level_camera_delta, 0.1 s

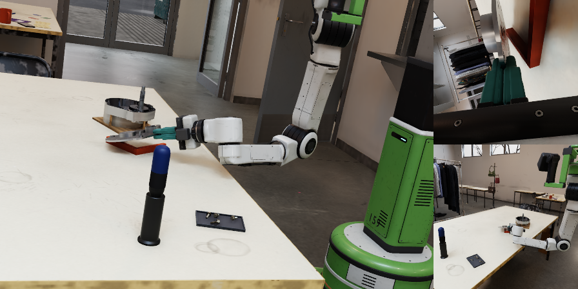R -93 481 1730, -89 30 35, 27 96 -11, 5. Base. Camera 553, 5 27 96, 99 -17 0

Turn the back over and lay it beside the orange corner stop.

R500502500501500502495
